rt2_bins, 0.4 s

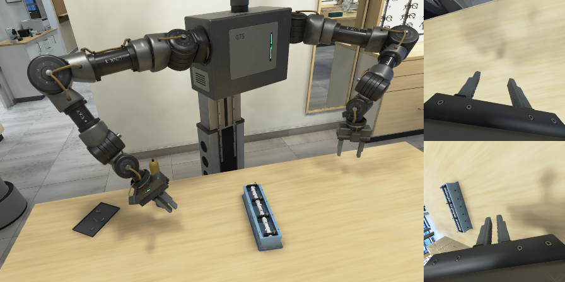R 245 -440 109, 33 46 -83, -32 -77 -55, 12. L 400 268 116, 0 0 -100, 73 68 0, 60. Base. Camera 904 -647 744, -75 43 -51, 53 84 -7

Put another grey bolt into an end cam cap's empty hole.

0 94 75 117 101 92 153 227 128 128 128 128 128 128 115 128 128 128
